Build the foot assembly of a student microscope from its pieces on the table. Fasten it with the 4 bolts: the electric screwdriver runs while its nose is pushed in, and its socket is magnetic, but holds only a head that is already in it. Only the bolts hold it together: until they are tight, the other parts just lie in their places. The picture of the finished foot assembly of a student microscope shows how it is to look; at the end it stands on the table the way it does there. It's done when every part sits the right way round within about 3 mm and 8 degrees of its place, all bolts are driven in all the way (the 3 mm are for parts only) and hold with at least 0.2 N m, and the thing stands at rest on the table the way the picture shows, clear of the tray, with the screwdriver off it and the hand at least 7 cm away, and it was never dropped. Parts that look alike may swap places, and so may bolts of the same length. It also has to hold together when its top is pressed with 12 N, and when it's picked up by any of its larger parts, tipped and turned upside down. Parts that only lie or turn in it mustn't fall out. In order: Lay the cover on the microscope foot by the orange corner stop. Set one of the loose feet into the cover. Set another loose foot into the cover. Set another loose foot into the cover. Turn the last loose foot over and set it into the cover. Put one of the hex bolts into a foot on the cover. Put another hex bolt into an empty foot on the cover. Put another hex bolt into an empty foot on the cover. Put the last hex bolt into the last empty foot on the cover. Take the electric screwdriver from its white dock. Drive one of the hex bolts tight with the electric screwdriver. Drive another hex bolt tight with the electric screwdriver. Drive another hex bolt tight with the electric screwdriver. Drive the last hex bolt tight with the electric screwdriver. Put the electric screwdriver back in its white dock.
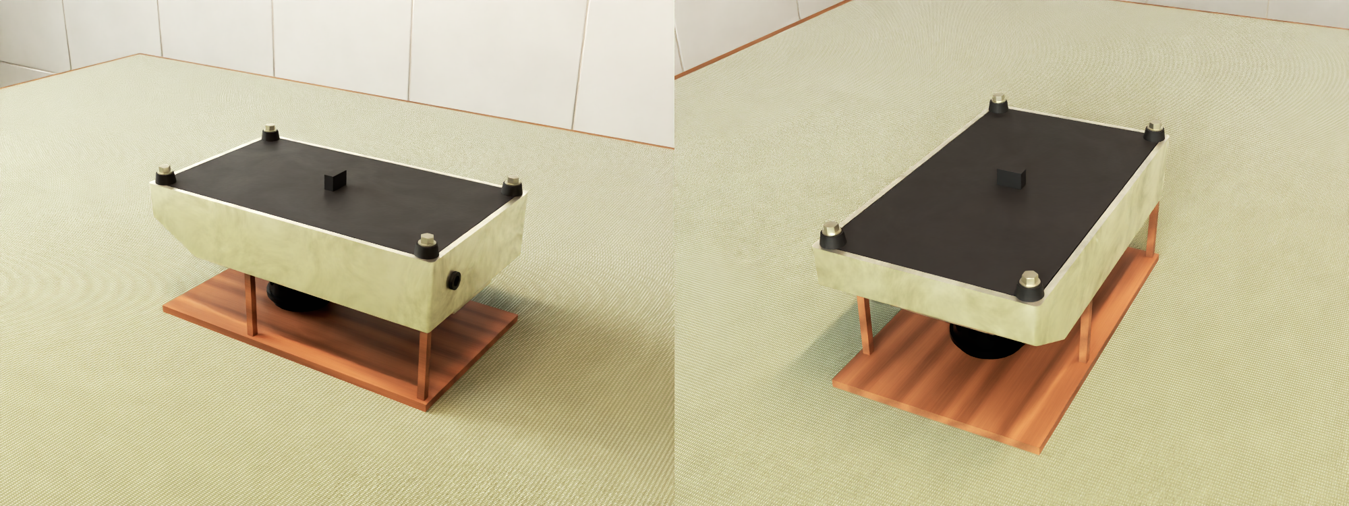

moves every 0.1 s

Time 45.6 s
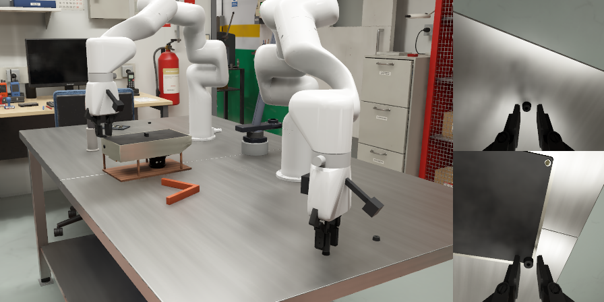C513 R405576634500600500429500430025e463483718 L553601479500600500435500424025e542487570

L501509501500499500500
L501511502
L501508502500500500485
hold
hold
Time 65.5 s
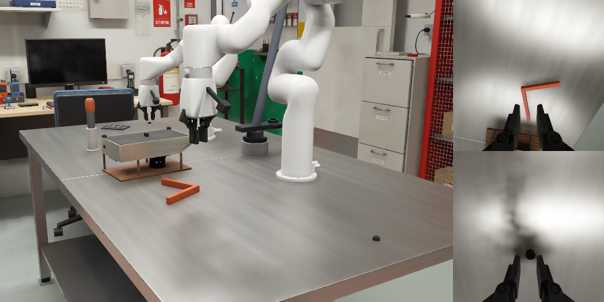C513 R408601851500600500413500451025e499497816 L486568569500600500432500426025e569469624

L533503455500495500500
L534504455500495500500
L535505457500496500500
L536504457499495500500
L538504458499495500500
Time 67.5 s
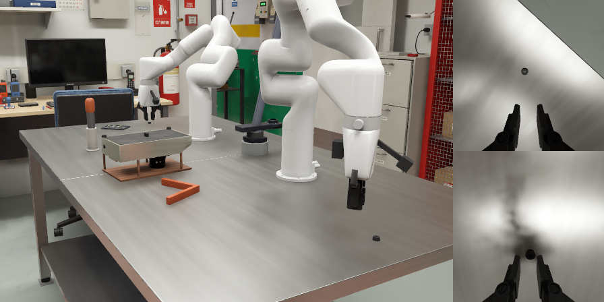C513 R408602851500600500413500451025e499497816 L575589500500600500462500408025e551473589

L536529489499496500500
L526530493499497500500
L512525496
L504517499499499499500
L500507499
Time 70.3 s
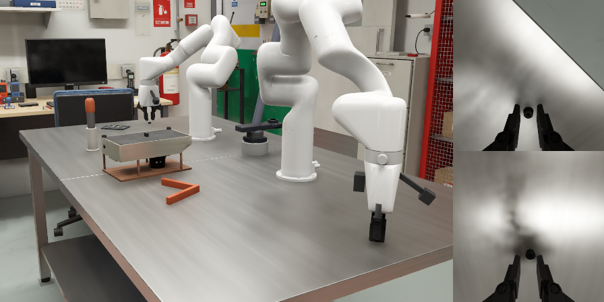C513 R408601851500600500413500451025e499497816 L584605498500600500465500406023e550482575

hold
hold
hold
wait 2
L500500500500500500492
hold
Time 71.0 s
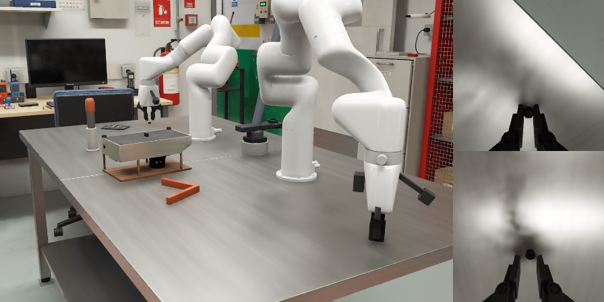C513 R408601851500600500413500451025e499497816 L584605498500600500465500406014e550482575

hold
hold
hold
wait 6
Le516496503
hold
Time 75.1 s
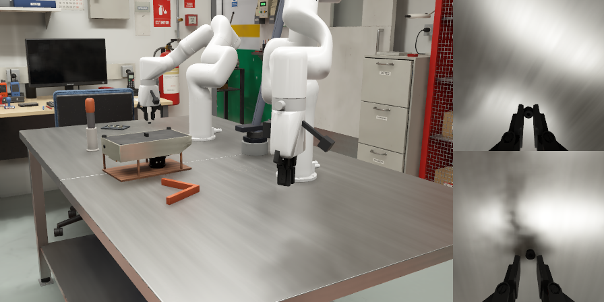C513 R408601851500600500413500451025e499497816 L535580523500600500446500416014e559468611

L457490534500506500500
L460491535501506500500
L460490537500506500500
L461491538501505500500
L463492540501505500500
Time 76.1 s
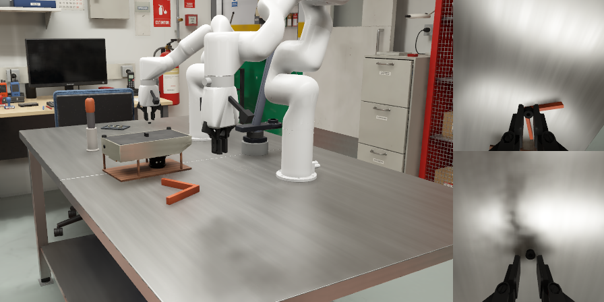C513 R408601851500600500413500451025e499497816 L497572564500600500430500428014e570469628

L471494547501506500500
L474496547500505500500
L475496548501505501500
L477496550501506501500
L479496550501506500500e504501503
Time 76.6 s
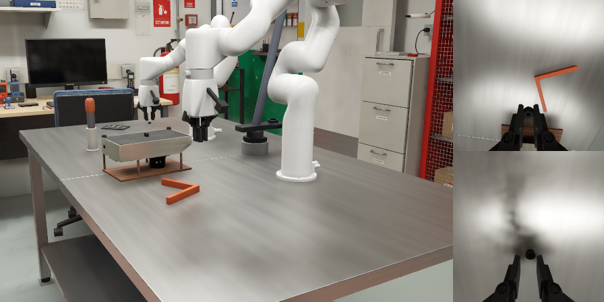C513 R408601851500600500413500451025e499497816 L484570589500600500423500436014e574470630

L481497550500505500500
L482498552500505500500
L484499553501506500500
L486500553501506500500
L488501553501506500500
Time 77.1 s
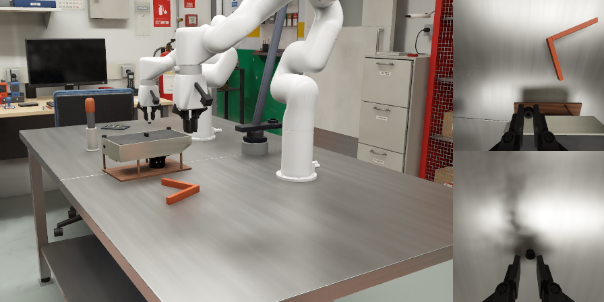C513 R408602851500600500413500451025e499497816 L475569617501600500417501444014e574470630

L490503553500505500500
L492504550500505501500
L496507547501505500500
L498509536501504500500
L499511521
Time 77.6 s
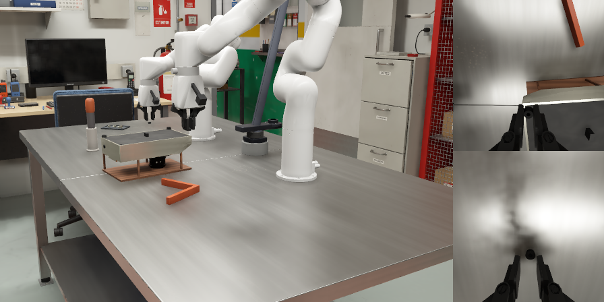C513 R408601851500600500413500451025e499497816 L473572639501600500413501451014e570469628

L499511510
L500509503
L500505501
L500502500
hold
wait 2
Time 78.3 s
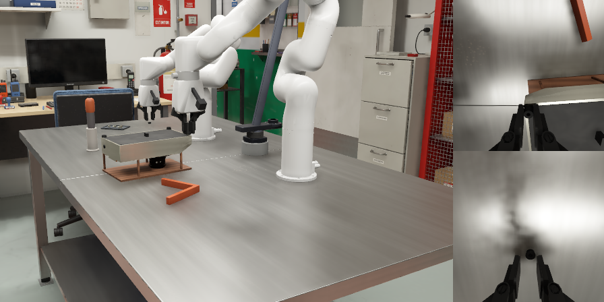C513 R408602851500600500413500451025e499497816 L473576641501600500413501450014e567469628

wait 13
L500501499
L499502499500501501500
L499503498
L500502499499500500514
L500502500499500500511
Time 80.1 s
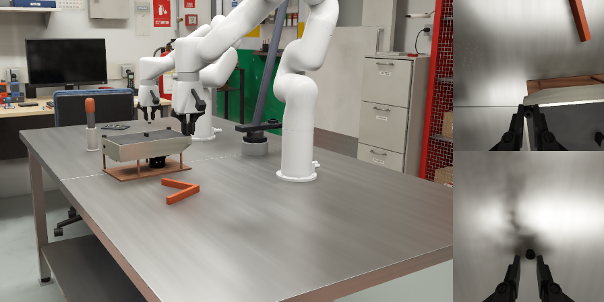C513 R408601851500600500413500451025e499497816 L472577640500600500413500451014e567469628

L500501501
hold
hold
hold
hold
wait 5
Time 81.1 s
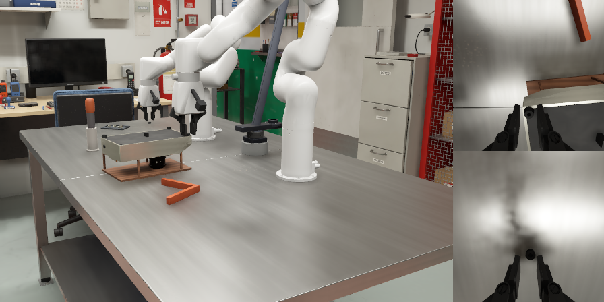C513 R408602851500600500413500451025e499497816 L472577640500600500413500451025e567469628

Le499499496
hold
hold
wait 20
R500500499
R500501497
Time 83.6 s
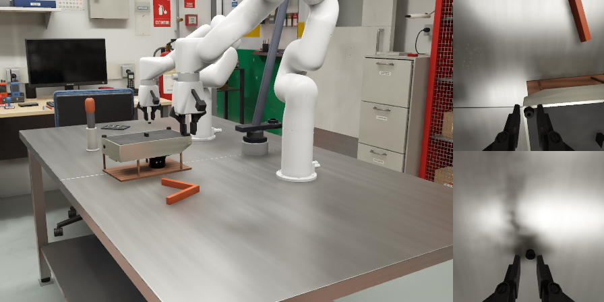C513 R408602851500600500413500451025e499497816 L472577640500600500413500451025e567468627

R501503494
R501505495
R501507498500501500500
R500506499
R499504499500500500485
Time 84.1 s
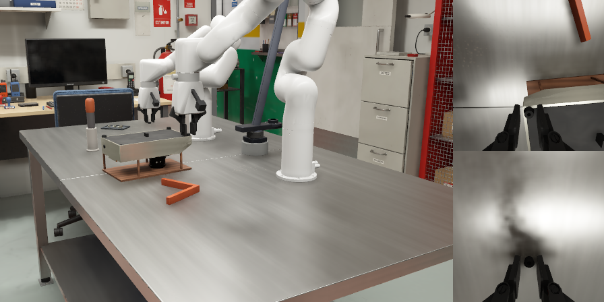C513 R409604849500600500413500451025e499497816 L472577640500600500413500451025e567468627

R499502500
hold
hold
hold
hold
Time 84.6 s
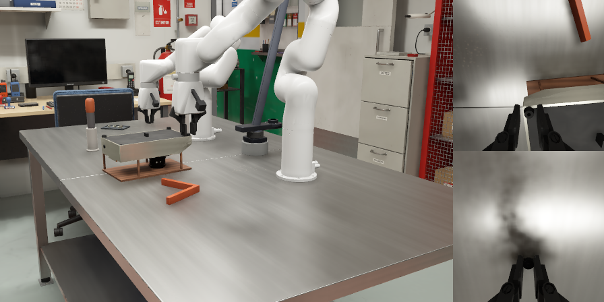C513 R409605849500600500413500451015e498497817 L472577640500600500413500451025e567468627

hold
hold
hold
R500500500500500500490
hold
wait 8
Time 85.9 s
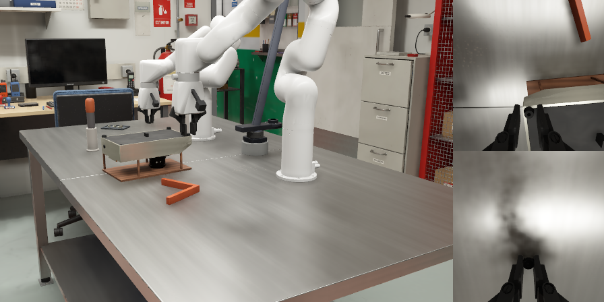C513 R409605849500600500413500451015e498497817 L472577640500600500413500451025e567468627

Re502503501
hold
hold
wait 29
R500499500 L500499500
R500494500 L500494500501500500500
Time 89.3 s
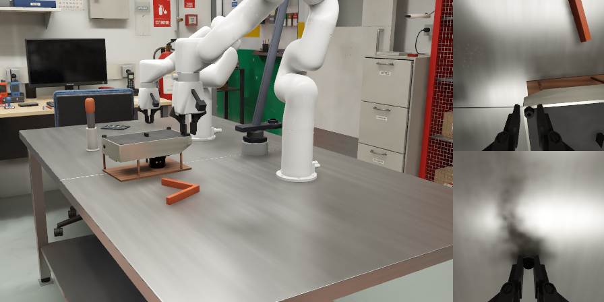C513 R409604849500600500413500451015e499498817 L472577640500600500413500451025e567468627

R500487500 L500488500503499500503
R500474499498501498500 L497482498507498501500
R501462497496502495500 L494481497511497502500
R500451493494502493500 L491482495516495504500
R501447487492503492500 L490484495518494504500
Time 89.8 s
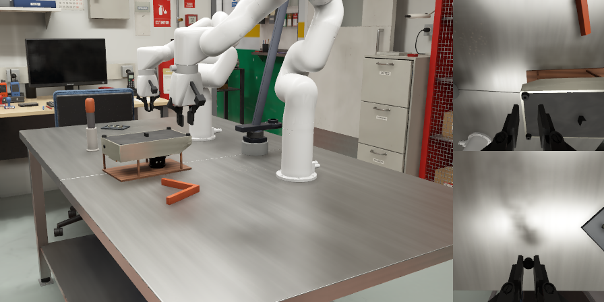C513 R409587847506600494412502453015e499493812 L470568639495598518415505447028e572469626

R501447480492503492500 L489486494519494503500
R501449474492503491500 L488486495519494504500
R502452468491503491500 L488487493520494504500
R503456463491504491500 L488487494520494504500
R504462459491504491500 L487487494519494504500
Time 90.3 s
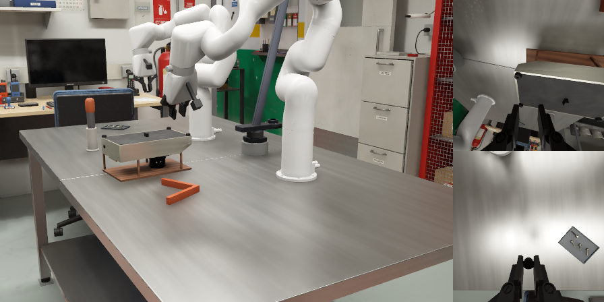C513 R410562831519596480410509458015e496485806 L463560636485586549421519442028e571469622

R502465455492503491500 L488487494519494504500
R502469452492503491500 L488487494519494504500
R501472449491503491500 L487487494520494504500
R503477449491504491500 L487488495519495504500
R503479446491504491500 L487487493520494504500
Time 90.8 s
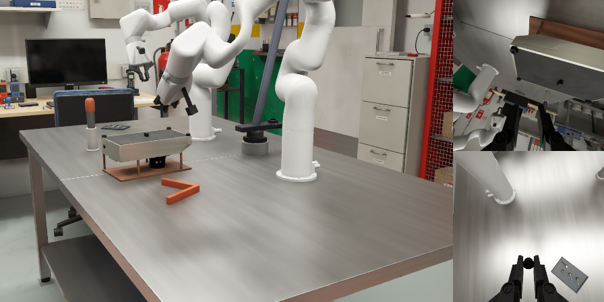C513 R411548806531589466409517461015e493481801 L457554633473564572425533443028e565468619

R503482446492503491500 L486486495519494504500
R503485445491503491500 L486487495519494504500
R504487444492503492500 L486487496519495504500
R505489443491504492500 L485487495520494504500
R504490442492504492500 L484487497520494504500
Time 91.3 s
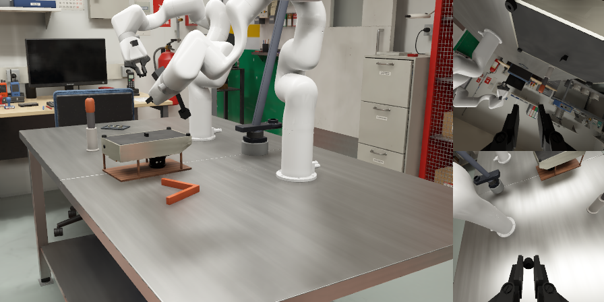C513 R413541778541578453410525464015e491479798 L449547631461534586427546449028e556467615

R504492443491504491500 L484488499520494504500
R504494442492503492500 L485489501520494504500
R505496444492504492500 L486490504519495504500
R506496441491504492500 L486493507516495503500
R506497444491504492500 L488496510512496503500
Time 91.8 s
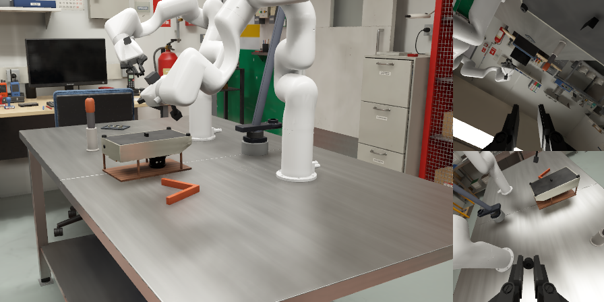C513 R416538748548564440412533465015e488477796 L441541632452504587429556458028e545469612

R506498443492504492500 L492498512507498502500
R505499443492504492500 L496500508
R505499441491504492500 L498499504501500500500
R505500443491504492500
R506500444492504492500
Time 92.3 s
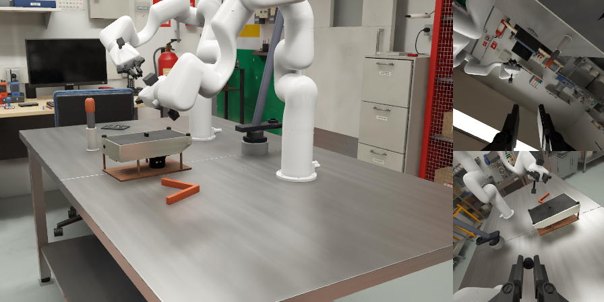C513 R418537719553548430416541464015e482475793 L440541635451500587428557459028e543469612

R507501444492504492500
R508501444492504492500
R508502444492505492500
R508503445492505492500
R509504444492505492500e480494480
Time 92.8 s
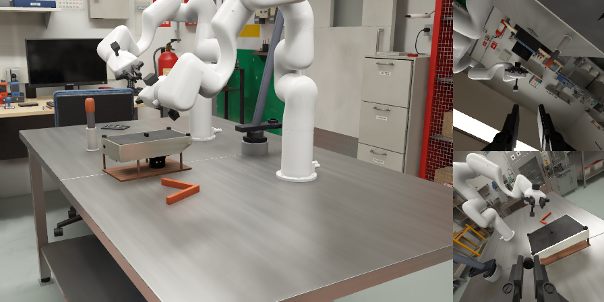C513 R423538690555530422421548463015e473472786 L440541635451500587429557459028e543469612

R510504444492505492500
R510504444492505492500
R513505443492504492500
R512505445492505492500
R514504447492504492500
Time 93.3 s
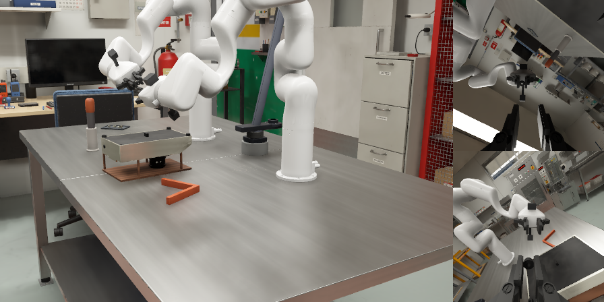C513 R429540662553512416426555461015e465468766 L440541635451500587429557459028e543469612

R515504449492504493500
R514502456493504494500
R512502467495503495500
R508500479497502497500
R506500488 L500500500
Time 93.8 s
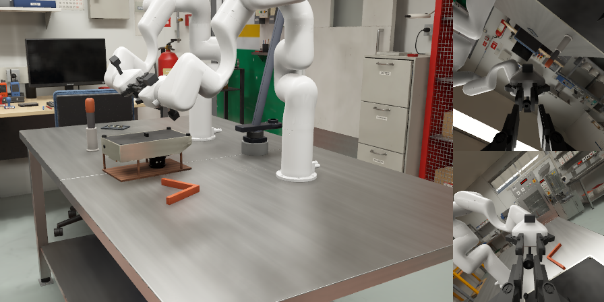C513 R435541644550500413429557459015e466469747 L440541635451500587428557459028e543469612

hold
hold
hold
R500500500
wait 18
L498499504
L496499509
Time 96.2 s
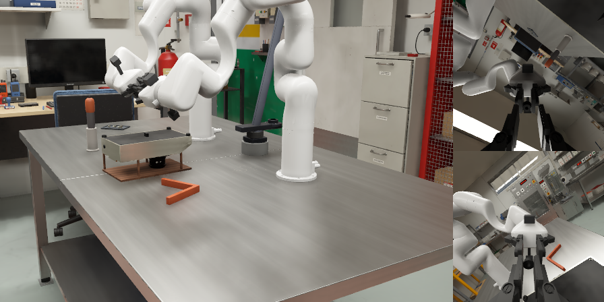C513 R435541644550500413429557460015e467469747 L439541635450500587429557459028e543469612

L496498511
L497499506
L499499502
L499500502
R501500499
L499500502500500500482
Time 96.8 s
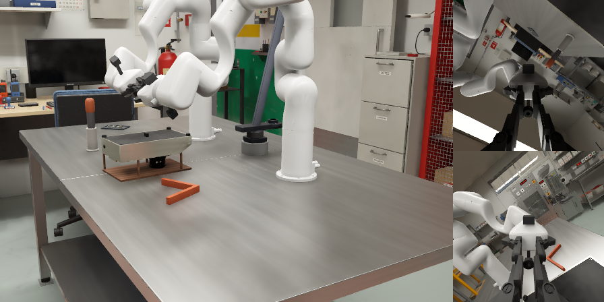C513 R435541644549500413429557460015e467469747 L438541638451500587429557459028e543469613

hold
hold
hold
hold
hold
